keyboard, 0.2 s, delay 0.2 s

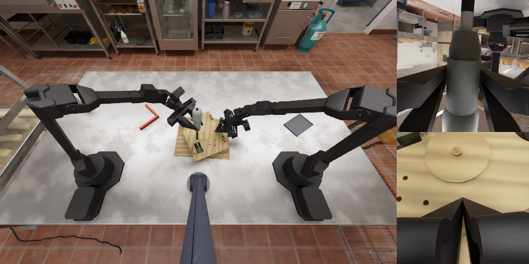R 99 603 354, -58 82 -3, -4 0 100, 0. L 1 455 294, 76 18 -63, 64 1 77, 29. Head 0 60. Camera 1412, 0 87 50, 100 0 0

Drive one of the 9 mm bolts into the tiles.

L> x10
